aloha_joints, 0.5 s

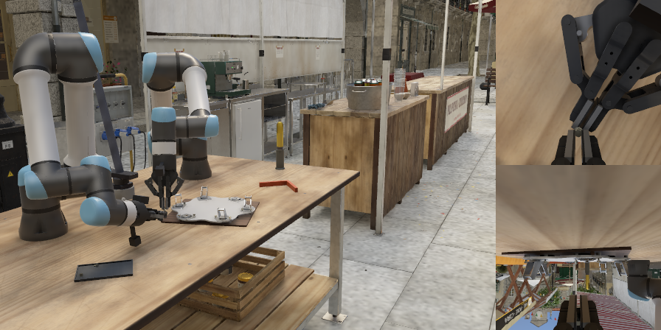R joints -33 14 135 90 37 25, 429 -271 77, -1 95 -31, -100 -1 0, 3. L joints 50 35 84 132 88 -10, 423 -236 110, 11 -19 -97, -87 -50 0, 6. Camera 1423 -1412 576, -49 84 -23, 86 50 -2
[0.873, 0.608, 1.470, 2.301, 1.532, -0.169, 0.07, -0.574, 0.248, 2.360, 1.576, 0.650, 0.444, 0.03]

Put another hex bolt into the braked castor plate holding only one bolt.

[0.873, 0.608, 1.470, 2.301, 1.532, -0.169, 0.00, -0.574, 0.247, 2.361, 1.578, 0.649, 0.445, 0.21]
